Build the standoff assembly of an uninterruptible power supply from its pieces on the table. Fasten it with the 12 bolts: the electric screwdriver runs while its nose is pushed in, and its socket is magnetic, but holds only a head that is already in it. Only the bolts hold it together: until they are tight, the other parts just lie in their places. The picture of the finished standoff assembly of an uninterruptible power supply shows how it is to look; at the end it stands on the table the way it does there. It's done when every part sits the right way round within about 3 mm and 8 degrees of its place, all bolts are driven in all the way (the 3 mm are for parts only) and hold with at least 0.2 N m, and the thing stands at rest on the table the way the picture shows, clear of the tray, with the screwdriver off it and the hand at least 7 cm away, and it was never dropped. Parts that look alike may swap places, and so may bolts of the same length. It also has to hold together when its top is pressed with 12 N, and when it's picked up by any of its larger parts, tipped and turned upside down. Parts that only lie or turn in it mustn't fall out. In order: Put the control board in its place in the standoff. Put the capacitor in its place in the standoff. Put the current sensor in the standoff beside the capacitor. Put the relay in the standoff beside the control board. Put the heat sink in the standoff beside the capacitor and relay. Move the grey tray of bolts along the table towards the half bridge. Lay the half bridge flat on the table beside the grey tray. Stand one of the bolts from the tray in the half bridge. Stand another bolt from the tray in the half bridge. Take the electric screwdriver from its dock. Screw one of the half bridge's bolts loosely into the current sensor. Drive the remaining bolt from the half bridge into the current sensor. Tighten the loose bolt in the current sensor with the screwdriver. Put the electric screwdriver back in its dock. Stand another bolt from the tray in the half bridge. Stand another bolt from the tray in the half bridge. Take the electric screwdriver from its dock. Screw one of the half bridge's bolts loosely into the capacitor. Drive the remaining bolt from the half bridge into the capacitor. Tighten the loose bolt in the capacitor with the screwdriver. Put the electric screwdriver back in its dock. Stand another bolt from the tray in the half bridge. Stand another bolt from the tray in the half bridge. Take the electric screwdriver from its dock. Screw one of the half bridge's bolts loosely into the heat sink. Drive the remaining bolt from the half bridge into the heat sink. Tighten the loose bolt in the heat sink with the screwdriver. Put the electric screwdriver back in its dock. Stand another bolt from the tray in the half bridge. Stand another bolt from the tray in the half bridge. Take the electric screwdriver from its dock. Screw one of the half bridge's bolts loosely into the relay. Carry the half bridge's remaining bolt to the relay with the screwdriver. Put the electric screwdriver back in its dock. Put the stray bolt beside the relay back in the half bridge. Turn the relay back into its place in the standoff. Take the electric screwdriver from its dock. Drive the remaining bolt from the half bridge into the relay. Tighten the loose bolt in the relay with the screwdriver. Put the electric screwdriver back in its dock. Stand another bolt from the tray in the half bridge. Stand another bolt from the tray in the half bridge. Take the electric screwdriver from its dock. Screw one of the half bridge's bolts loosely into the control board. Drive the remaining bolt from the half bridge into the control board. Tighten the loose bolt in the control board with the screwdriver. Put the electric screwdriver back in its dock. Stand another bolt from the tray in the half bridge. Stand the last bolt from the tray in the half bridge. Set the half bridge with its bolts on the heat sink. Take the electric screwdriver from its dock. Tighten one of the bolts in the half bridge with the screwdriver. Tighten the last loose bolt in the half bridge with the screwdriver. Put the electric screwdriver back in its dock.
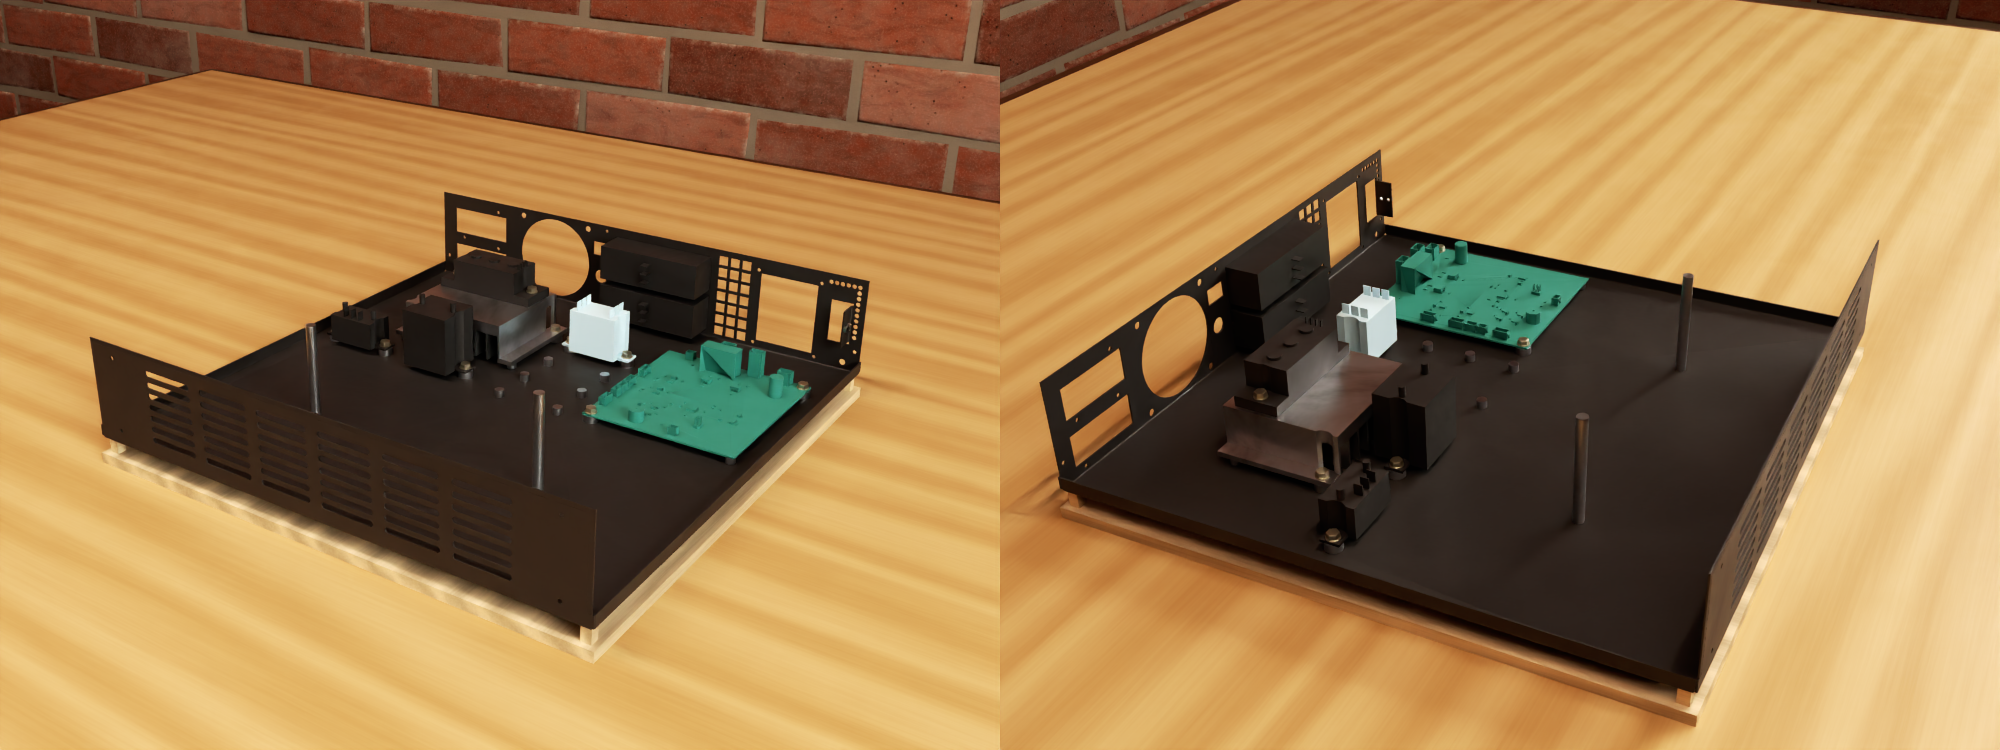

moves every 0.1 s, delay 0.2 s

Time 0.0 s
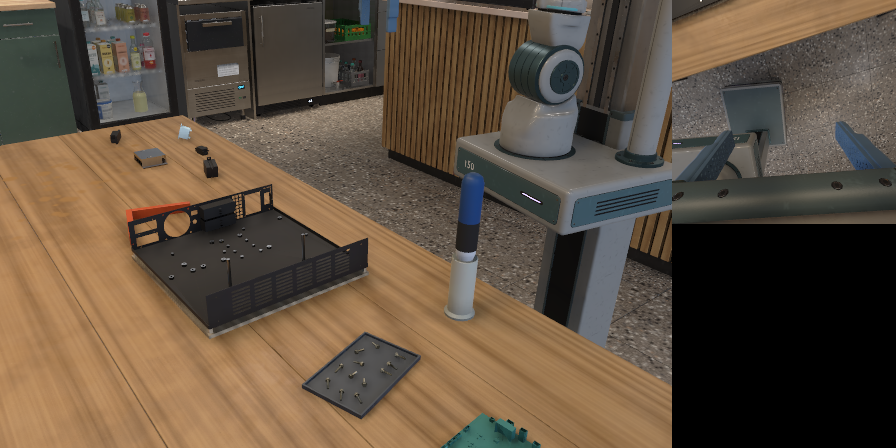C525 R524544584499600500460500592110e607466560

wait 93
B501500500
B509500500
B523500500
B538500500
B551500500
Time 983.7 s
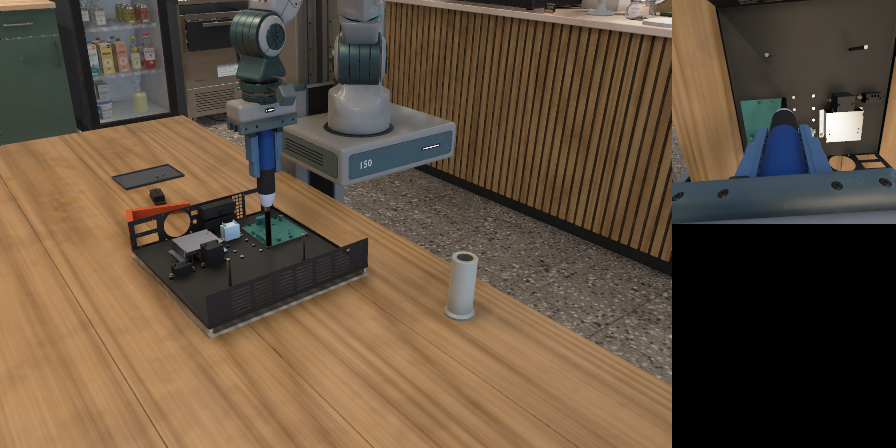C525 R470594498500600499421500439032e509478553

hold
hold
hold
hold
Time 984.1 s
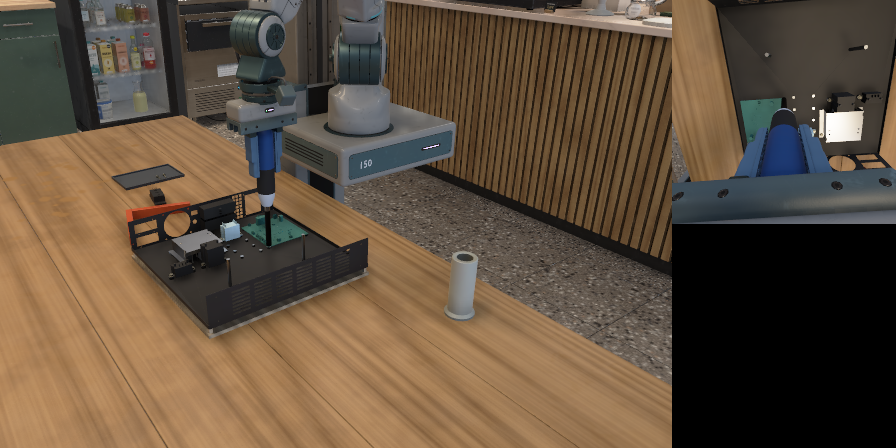C525 R470594498500600499421500439033e509478552

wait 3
R500501500
R500498500
R500492500
R500483500
R500473500
R501469500
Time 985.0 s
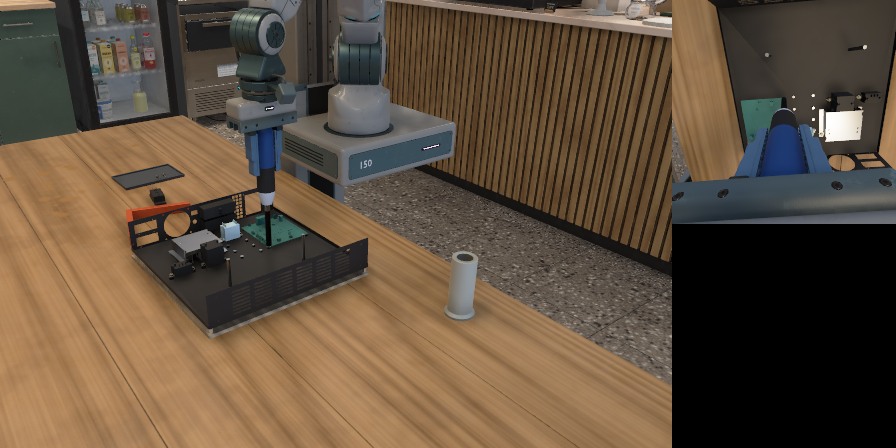C525 R470593498500600499421500439033e509478553

R504471498
R510474495
R518478491
R526483486
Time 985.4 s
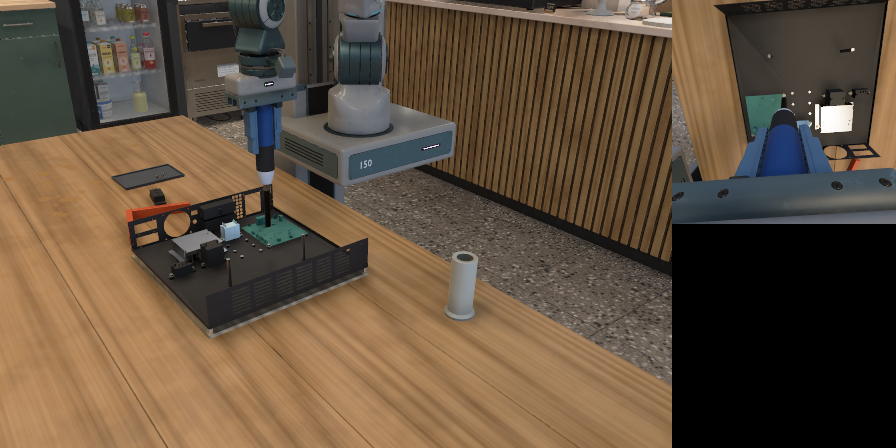C525 R471582498500600499421500439033e511475560

R535487480
R542492476
R546494474
R547494472
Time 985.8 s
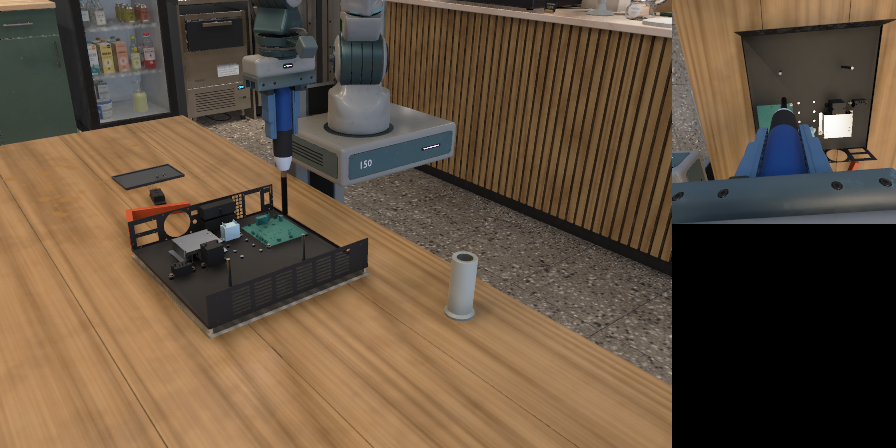C525 R478575494500600499421499439033e514473562

R546493471
R546494471e519507484
R547494471
R547494472
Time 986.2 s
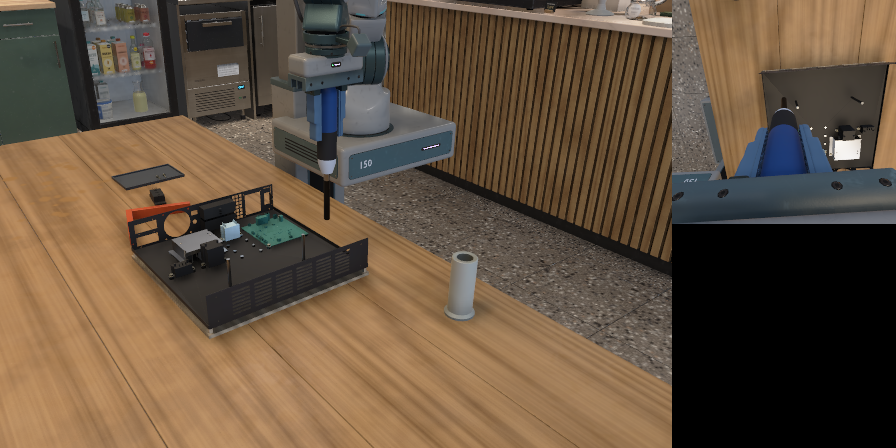C525 R499573481500600499421500439033e520475558

R545494472
R545495472
R546495471
R547494470
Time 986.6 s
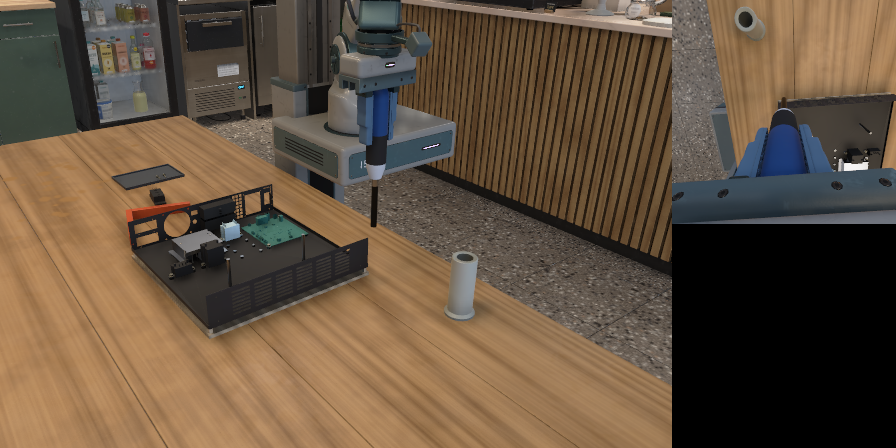C525 R518570470500600499421500439033e527479551

R548493470
R549493471
R542496477
R527502486
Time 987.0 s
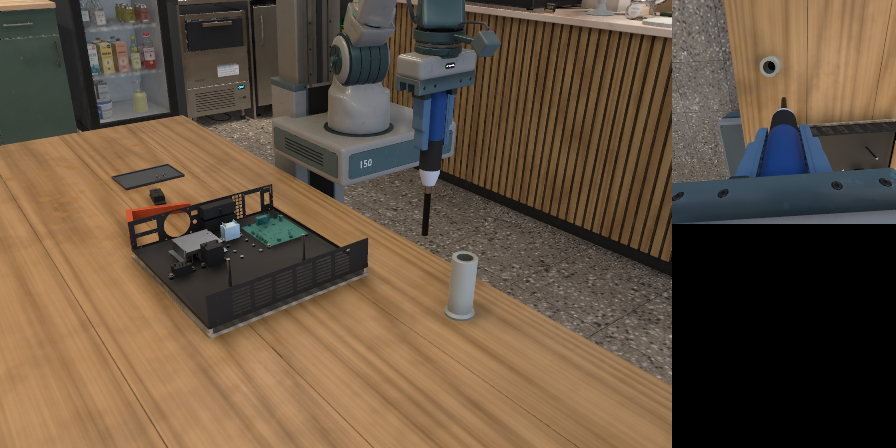C525 R538568457500600499421500439033e535486542

R512506494
hold
hold
hold
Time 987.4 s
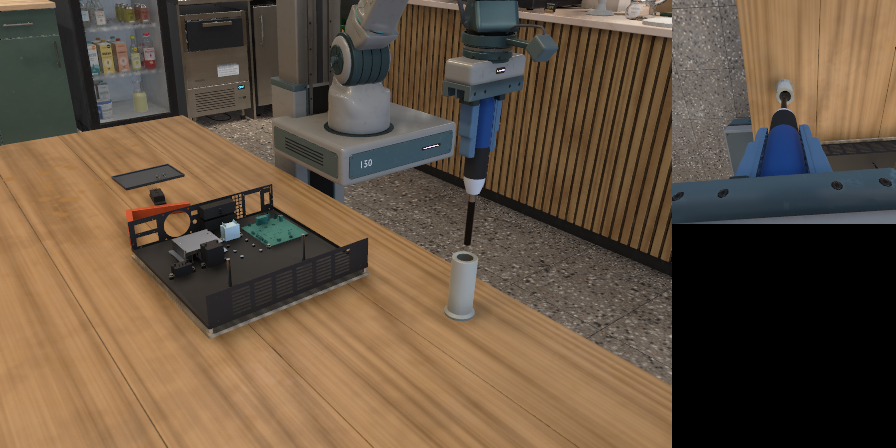C525 R550569451500600499421500439033e540492536

R499499500
hold
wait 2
R500501501
R499506501
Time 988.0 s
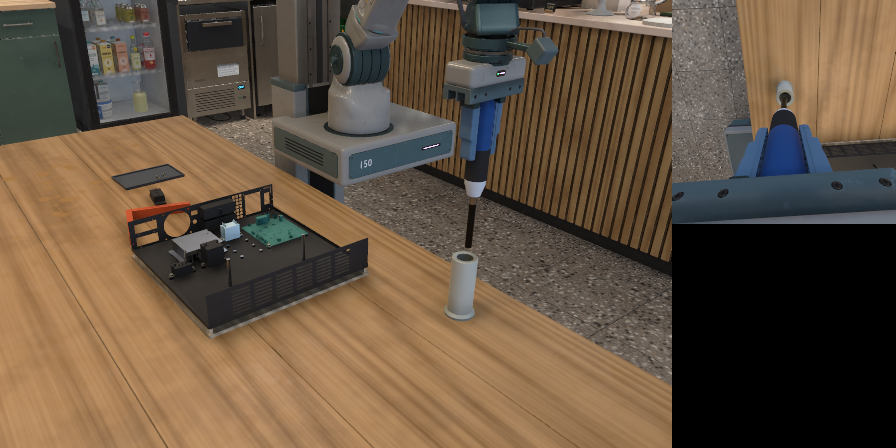C525 R550569450500600499421500439033e540492536

R499514501
R499522501
R499528501
R499531500
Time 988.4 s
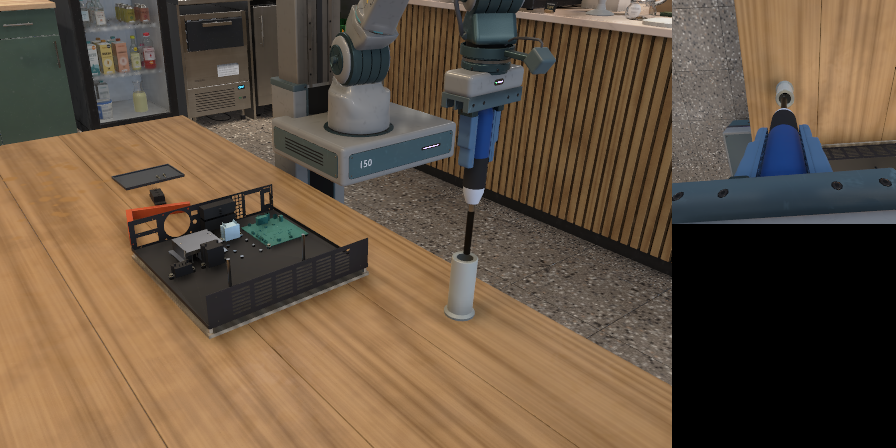C525 R550573451500600499421500439033e540492536

R500532500
R500531500
R500524500
R500518500
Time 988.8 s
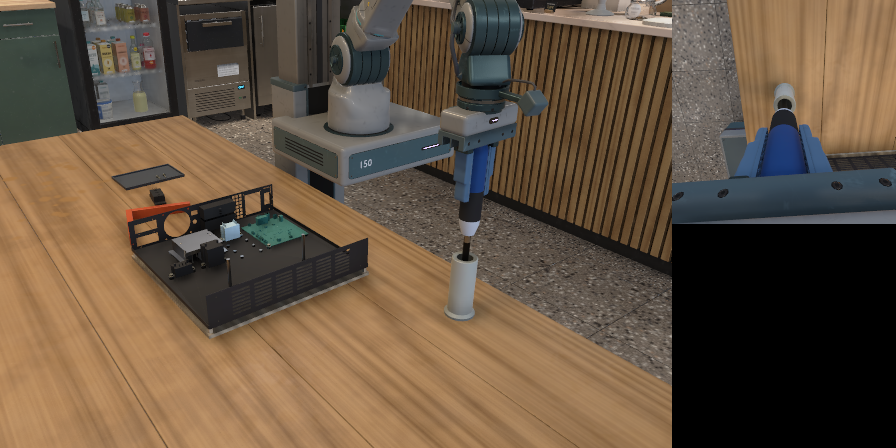C525 R550587451500600499421500439033e541495533

R500512500
R499509500
R499507500
R499506500
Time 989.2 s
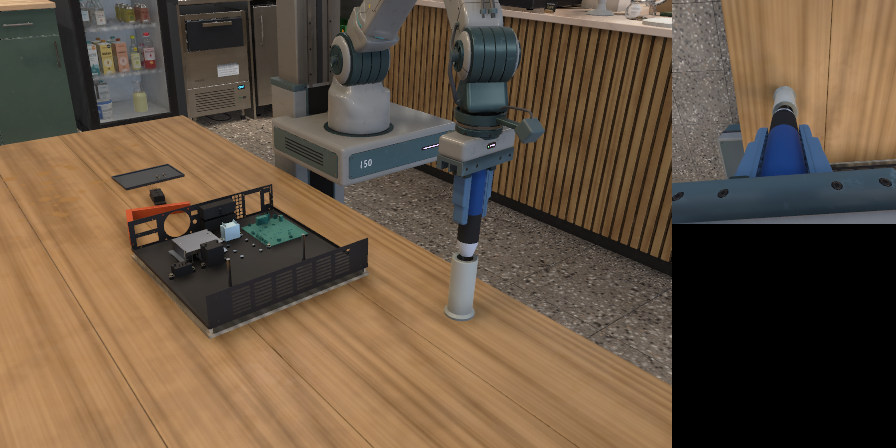C525 R550594451500600499421500439033e542498531

R499505501
R499503501
R500501501
hold
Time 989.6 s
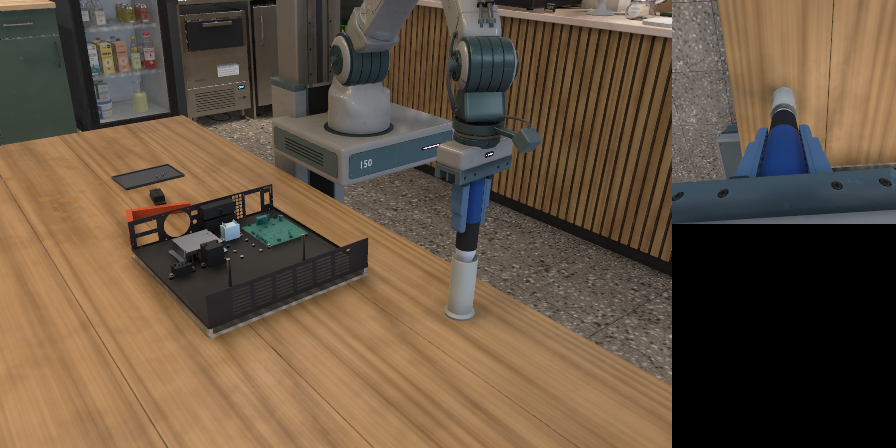C525 R549597450500600499421500439033e542499530

hold
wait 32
R500501501501500500516
hold
hold
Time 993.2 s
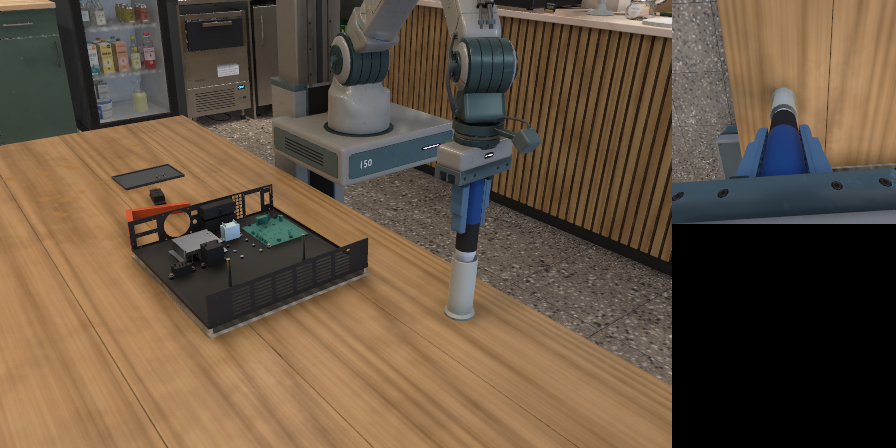C525 R549597450500600498421499439033e542499530

hold
R500499500
R500495500
R500488500
R500479500
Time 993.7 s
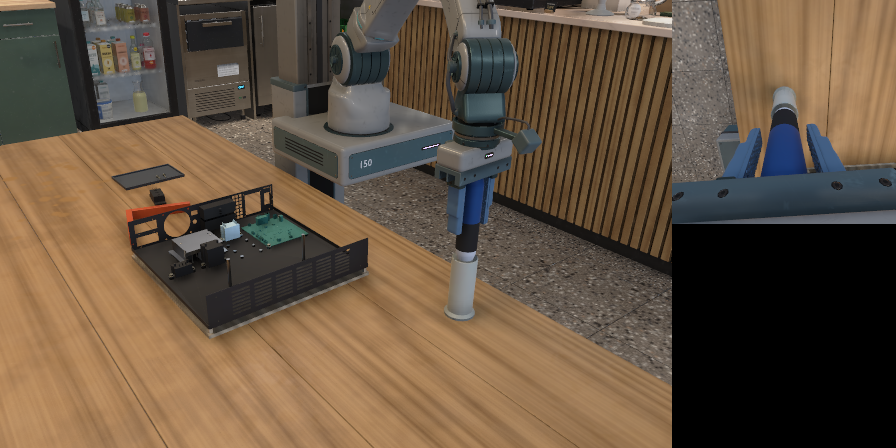C525 R549597451500600499421500439049e542500529

R500472499
R499469500
R499468501
R499468501
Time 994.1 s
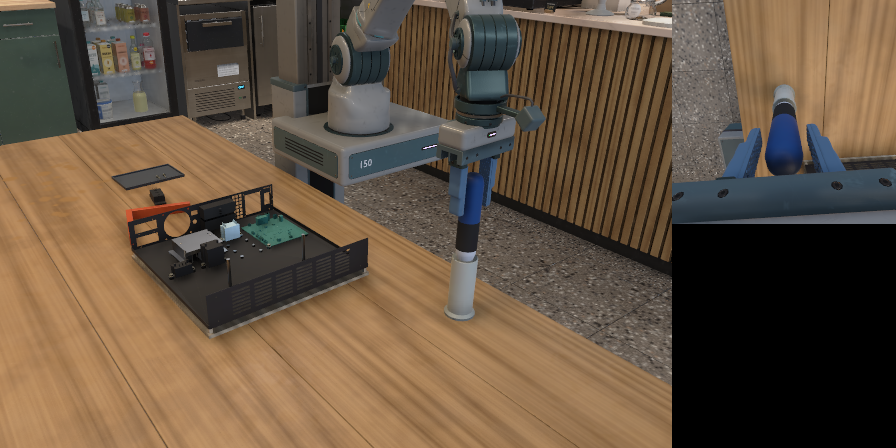C525 R549588451500600499421500439049e541497532

R498469500
R497472501500501500500e500494508
R494477505501504501503
R488485513502507502500
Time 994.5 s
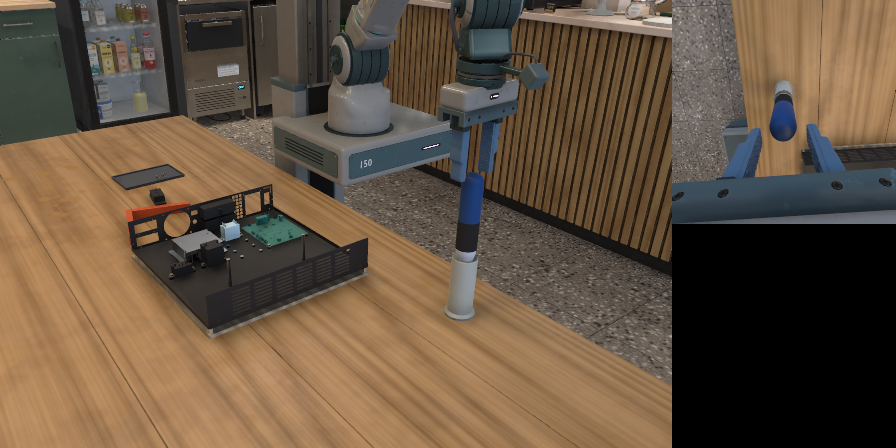C525 R549575451500600499421500439049e540493535

R479495521503511502496
R470505529504516502500
R465511535506519503494
R461514539507520503500
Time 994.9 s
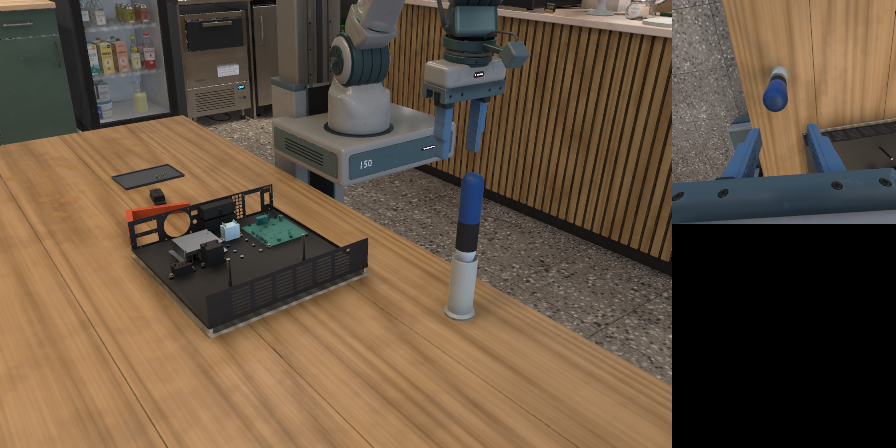C525 R542571457498600502414500449046e539489539

R459514540506521502500
R457513540506521502500
R458513539507521501497
R460515537508521501500
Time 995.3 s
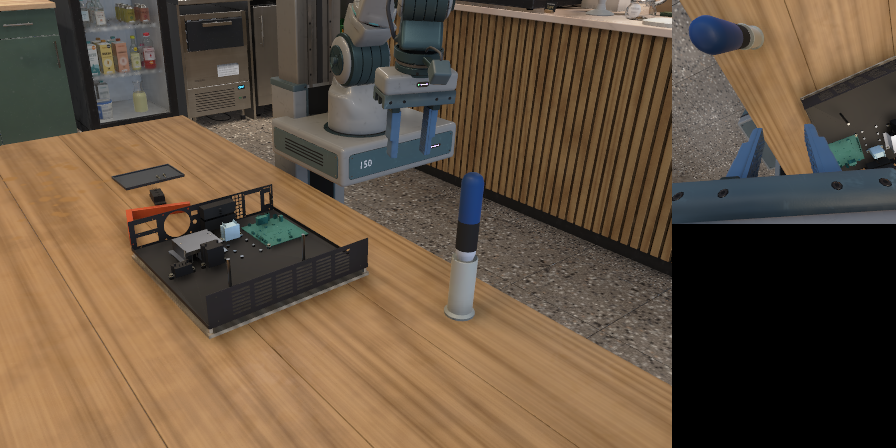C525 R526576473497599511403500476044e535484546

R461516538507522501500
R463515540507521500500
R462513541507521499496
R461512540507521499500
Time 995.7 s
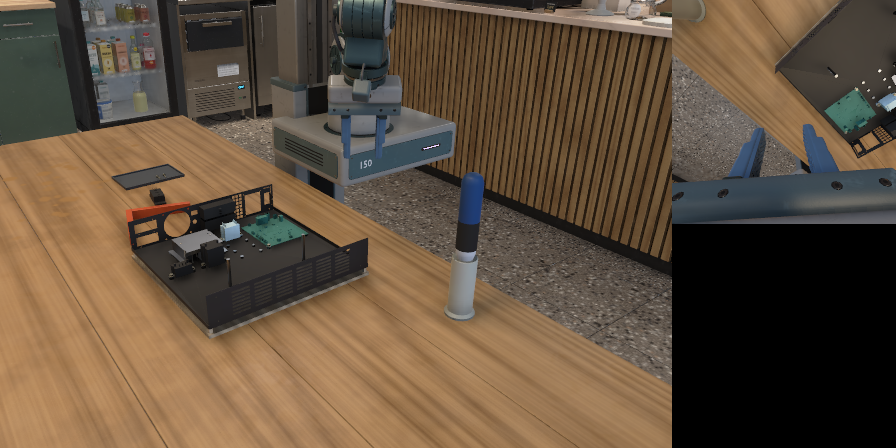C525 R510583489501598521400500507041e530481549

R462512538507521498500
R462512538507521498500
R462514538507521498496e485504491
R462515539506521497500
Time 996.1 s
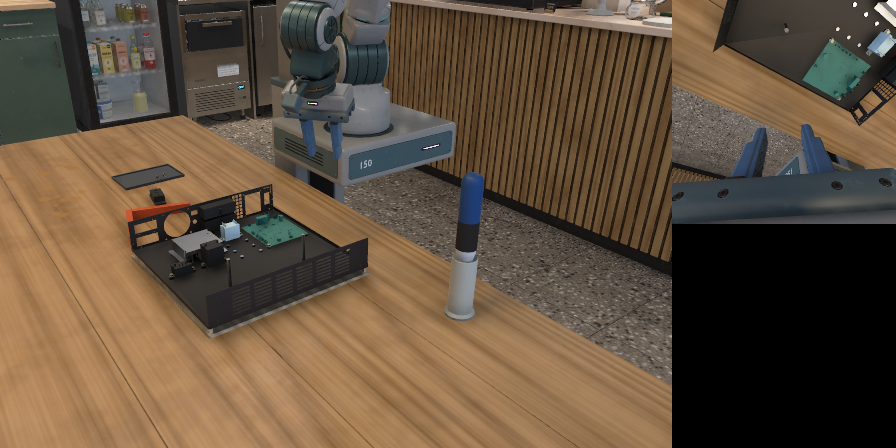C525 R494588505511595528407500536037e523480550

R462515539506521496500
R460515539505521496500
R460514539505521496497
R461514538505521496507
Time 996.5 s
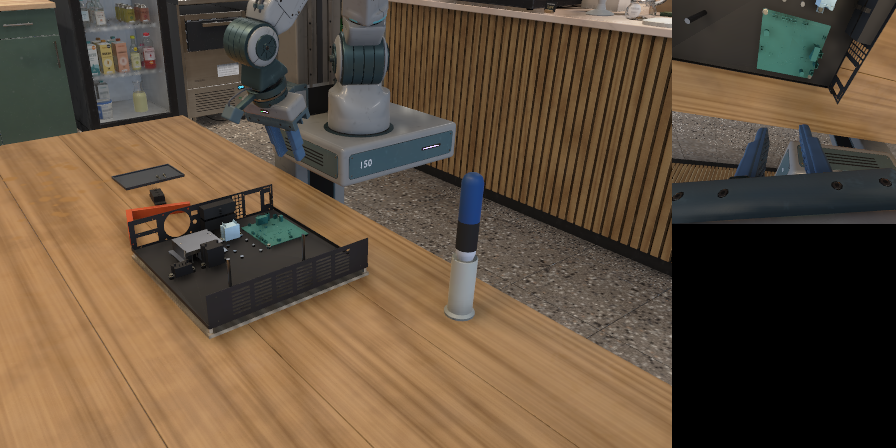C525 R478594521525592531421500562033e515481546

R461514537505521495500
R461514536504521495500
R462514536504521495496
R462513535503521494500
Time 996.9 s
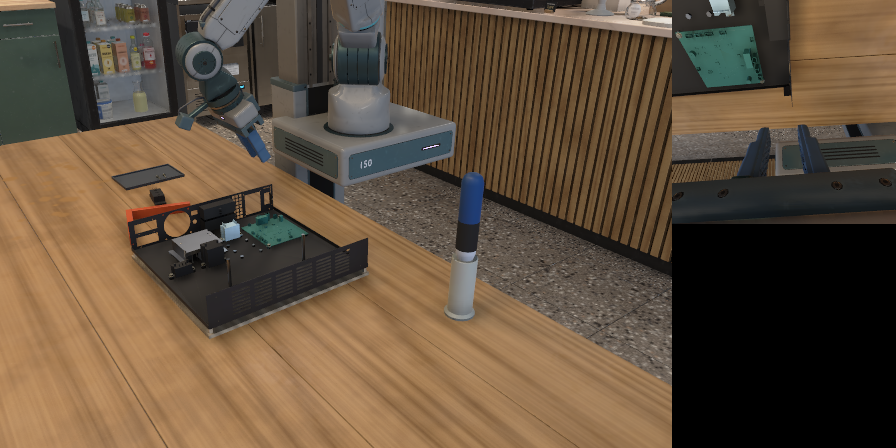C525 R462600537540587527443500582030e502487540

R462513534502521494500
R461514534502521494500e448528499
R461515535502521494496
R461515535502521494500
